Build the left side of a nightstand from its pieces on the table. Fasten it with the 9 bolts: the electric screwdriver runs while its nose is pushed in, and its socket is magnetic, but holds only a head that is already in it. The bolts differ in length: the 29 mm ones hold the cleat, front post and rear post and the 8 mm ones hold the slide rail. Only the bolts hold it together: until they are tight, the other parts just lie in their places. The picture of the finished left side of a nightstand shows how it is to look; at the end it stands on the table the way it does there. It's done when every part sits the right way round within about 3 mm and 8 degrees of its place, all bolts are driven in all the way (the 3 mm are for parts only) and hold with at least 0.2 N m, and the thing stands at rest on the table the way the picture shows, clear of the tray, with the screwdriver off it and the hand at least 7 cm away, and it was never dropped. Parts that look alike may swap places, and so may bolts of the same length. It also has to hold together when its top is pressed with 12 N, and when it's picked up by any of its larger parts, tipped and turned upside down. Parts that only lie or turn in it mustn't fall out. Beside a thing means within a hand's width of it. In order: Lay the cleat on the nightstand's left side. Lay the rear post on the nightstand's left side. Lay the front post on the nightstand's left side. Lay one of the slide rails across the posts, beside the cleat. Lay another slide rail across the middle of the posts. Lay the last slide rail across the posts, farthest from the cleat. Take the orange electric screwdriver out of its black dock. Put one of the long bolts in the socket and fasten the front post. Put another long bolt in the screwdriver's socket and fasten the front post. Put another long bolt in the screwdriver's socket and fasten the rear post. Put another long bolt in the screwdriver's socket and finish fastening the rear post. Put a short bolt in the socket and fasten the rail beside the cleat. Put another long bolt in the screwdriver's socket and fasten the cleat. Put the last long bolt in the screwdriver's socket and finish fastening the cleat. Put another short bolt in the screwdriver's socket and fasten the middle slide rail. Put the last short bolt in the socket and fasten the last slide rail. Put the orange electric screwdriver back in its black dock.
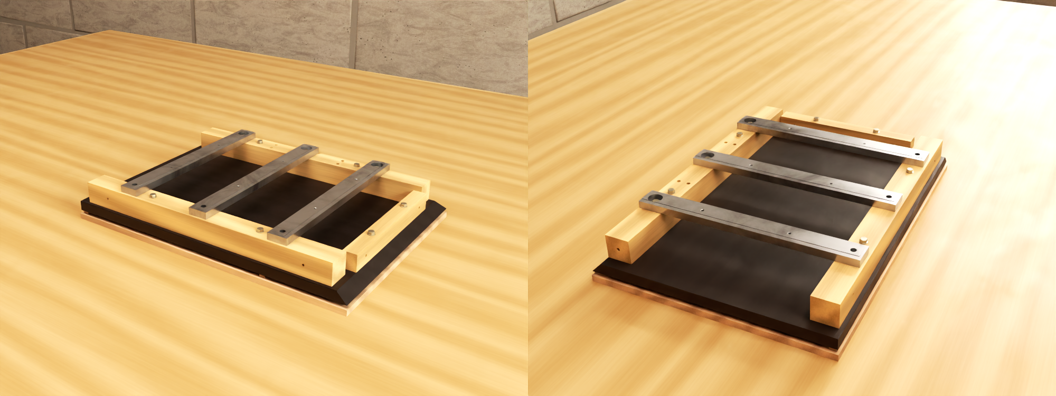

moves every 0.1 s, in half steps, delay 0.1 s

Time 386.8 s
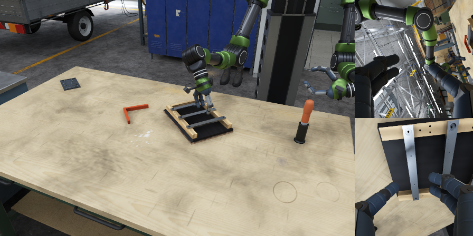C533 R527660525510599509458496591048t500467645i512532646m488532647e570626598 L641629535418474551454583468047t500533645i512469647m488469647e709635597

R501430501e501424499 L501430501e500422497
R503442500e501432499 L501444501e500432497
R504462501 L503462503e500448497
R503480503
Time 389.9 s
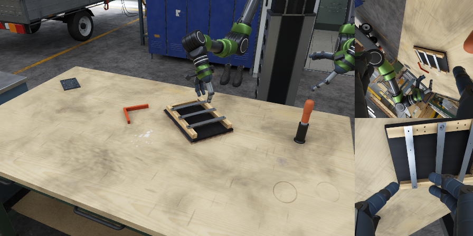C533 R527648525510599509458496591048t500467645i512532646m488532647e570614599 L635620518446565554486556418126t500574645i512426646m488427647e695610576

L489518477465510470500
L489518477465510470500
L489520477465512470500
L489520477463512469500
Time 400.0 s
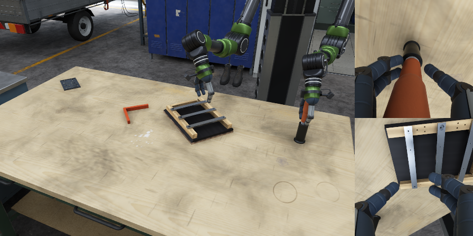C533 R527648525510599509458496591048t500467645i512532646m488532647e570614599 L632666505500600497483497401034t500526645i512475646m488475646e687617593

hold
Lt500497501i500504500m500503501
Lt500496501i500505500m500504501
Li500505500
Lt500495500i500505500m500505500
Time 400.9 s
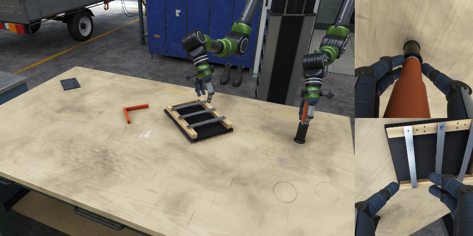C533 R527648525510599509458496591048t500467645i512532646m488532647e570614598 L632666505500600497483497401023t500518646i512477646m488478648e687617593

Lt500487494i500513497m500514495
Lt500480489i500519494m500521492
Lt500478489i500519494m500521492
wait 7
Rt500499501i500502501m500501501
Rt500490503i500510503m500510503
Rt500478503i500522503m500524503
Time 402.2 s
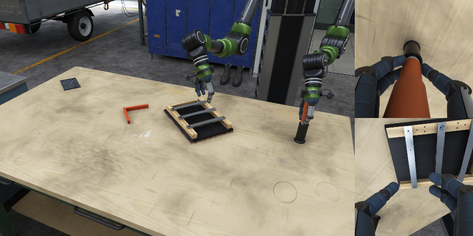C533 R527648525510599509458496591053t500465647i512534647m488534648e570614598 L632667505500600497483497401019t500517645i512480646m488480647e687617593

Rt500465501i500535501m500531501
Rt500467497i500533497m500529498
Rm500520497
Ri500510497m500513497
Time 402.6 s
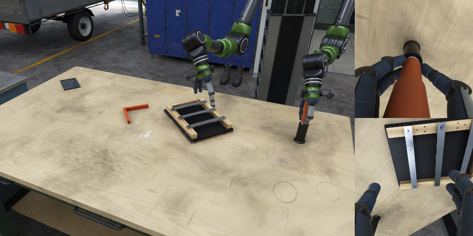C533 R527648525510599509458496591124t500428646i512570648m488567648e570614598 L632667505500600497483497401019t500517645i512480646m488480647e687617593

hold
Rt500499500m500503499
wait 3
Lt500479490
L501494501
L503486503
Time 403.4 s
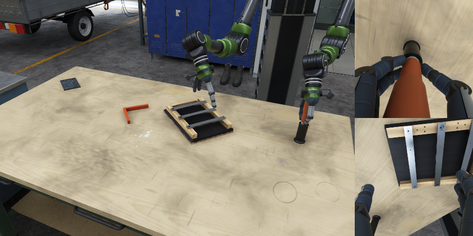C533 R527648525510599509458496591126t500425646i512574646m488574647e570614599 L632666505500600497483497401019t500517645i512480646m488480647e687617593

L503474503
L500462503
L500446503
L500434503
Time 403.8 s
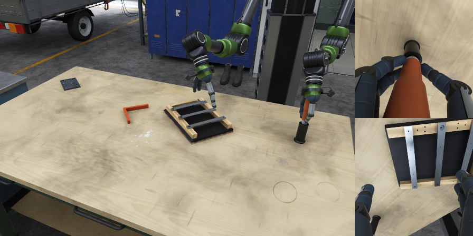C533 R527648525510599509458496591126t500425646i512574646m488574647e570614599 L632662505500600497483497401019t500517645i512480646m488480647e687617593

L501422504
L501412504
L503406506
L503402506
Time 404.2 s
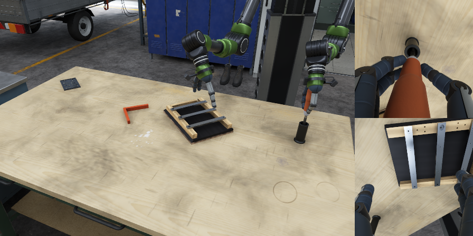C533 R527648525510599509458496591126t500425646i512574646m488574647e570614599 L632649506500600497483497401019t500517645i512480646m488480647e686616592

L503408506
L501418504
L503438503
L501456501
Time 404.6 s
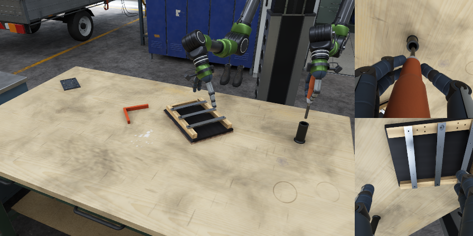C533 R527648525510599509458496591126t500425646i512574646m488574647e570614599 L632636506500600497483497401019t500517645i512480646m488480647e683614589

L501472501
L503486503
hold
hold
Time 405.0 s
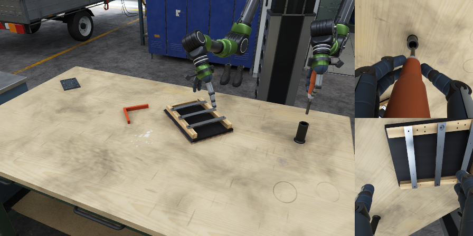C533 R527648525510599509458496591126t500425646i512574646m488574647e570614599 L632633506500600497483497401019t500517645i512480646m488480647e683614588

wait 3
Li500518493
B499496499
B496488497
B494479494
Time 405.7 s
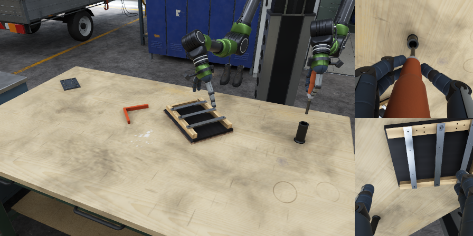C533 R526648526510599509458496591126t500425646i512574646m488574647e568614600 L630634506499600498483498402019t500517645i512480646m488480647e680614589

B491471492
B489463490
B487456488
B485451486
